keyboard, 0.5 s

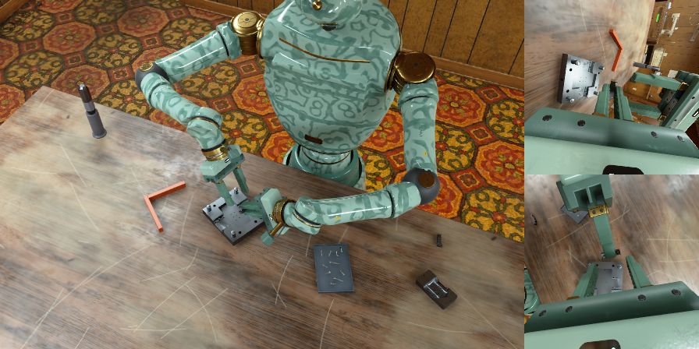R -85 1089 825, 34 86 -39, -60 -12 -79, 51. L -59 1118 801, -72 51 47, -35 -85 39, 10. Base. Camera 1279, -1 77 63, 100 2 0

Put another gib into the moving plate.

R> d9 f24 s12 L> x10
